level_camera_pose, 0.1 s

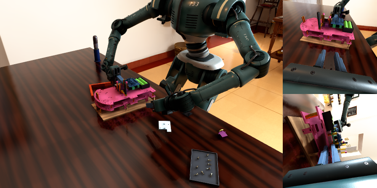R -97 559 1041, 51 8 -85, 4 -100 -7, 11. L 47 546 824, -54 50 68, 82 12 56, 28. Base. Camera 634, 0 51 86, 100 0 0
R476640510551508415504400493011 L512637456446550568582512556028 B500500500

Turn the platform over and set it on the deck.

R474640513551512415506401489011 L515639453457571556588519544066
